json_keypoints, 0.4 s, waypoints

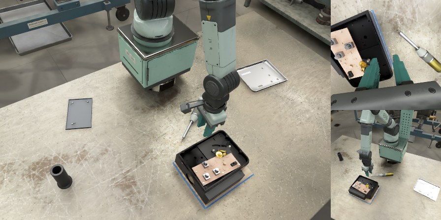R 398 -77 139, 1 0 -100, -98 19 -1, 32. Camera 662 -489 829, -46 40 -80, 57 82 8
{"arm": {"points": [397.5, -76.9, 258.8, 423.8, -81.8, 139.0, 373.2, -72.1, 138.6]}}

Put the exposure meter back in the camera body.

{"arm": {"points": [430.5, -43.1, 269.9, 450.9, -60.1, 150.1, 411.5, -26.8, 149.8]}}
